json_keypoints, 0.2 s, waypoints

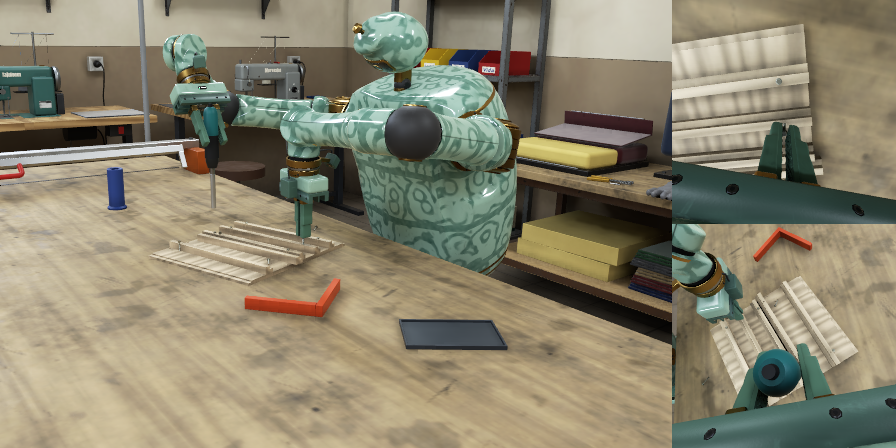R 577 -123 227, 0 60 -80, 100 0 0, 29. L 462 38 52, -3 -4 -100, 1 100 -4, 6. Base. Camera 1206 1175 439, -57 -78 -26, -81 58 2
{"right": {"points": [577.6, -195.7, 322.8, 552.6, -123.4, 227.0, 602.0, -123.4, 226.9]}, "left": {"points": [464.9, 42.7, 172.0, 461.6, 50.7, 51.6, 461.4, 24.7, 52.7]}, "base": [0.0, 0.0, 0.000]}

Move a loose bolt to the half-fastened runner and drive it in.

{"right": {"points": [577.2, -195.8, 323.8, 566.0, -123.6, 228.0, 587.2, -123.6, 227.9]}, "left": {"points": [464.1, 43.3, 170.3, 461.0, 49.8, 50.0, 460.7, 26.6, 51.0]}, "base": [0.0, -0.5, 0.000]}
